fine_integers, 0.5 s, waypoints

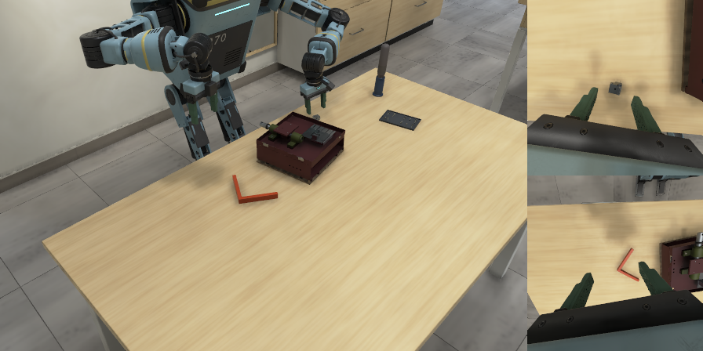R 445 -392 1048, 0 0 -100, -18 98 0, 80. L 423 188 821, 4 14 -99, -27 -95 -14, 60. Base. Camera 1433 -1122 1768, -56 55 -62, 71 71 0
44477,-39177,104789,-2825,31263,21,8046,42307,18774,82117,-29717,4204,-240,6031,0,0,0

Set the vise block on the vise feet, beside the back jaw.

44478,-39178,104790,-2826,31265,28,8046,42468,18913,80501,-29719,4203,-243,3642,-1,10,1
